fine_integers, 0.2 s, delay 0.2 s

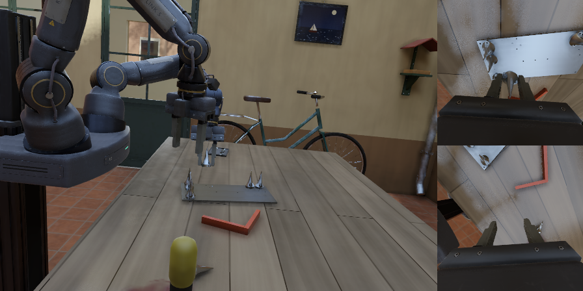R 412 -201 228, -1 6 -100, 90 -43 -4, 56. L 443 84 105, 5 -31 -95, 100 2 5, 32. Base. Camera 509 -964 415, -3 97 -23, 99 5 9
41188,-20092,22762,-26057,-16502,-377,5579,44313,8371,10490,20186,20432,-2686,3204,0,0,0

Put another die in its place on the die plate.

40825,-21670,23581,-26966,-16156,74,5579,45090,10470,7558,26514,14976,-576,0,6,-13,0
